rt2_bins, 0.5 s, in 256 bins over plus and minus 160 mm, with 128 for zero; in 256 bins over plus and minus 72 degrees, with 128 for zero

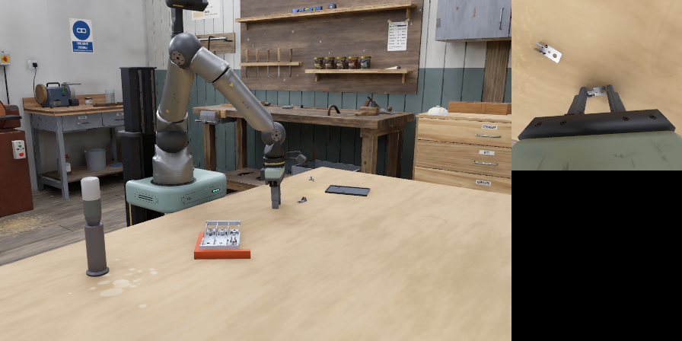R 455 61 12, 4 2 -100, 45 -90 0, 37. Base. Camera 1261 -1090 430, -60 77 -22, 79 61 0

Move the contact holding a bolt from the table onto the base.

0 128 128 128 128 128 128 181 128 128 128
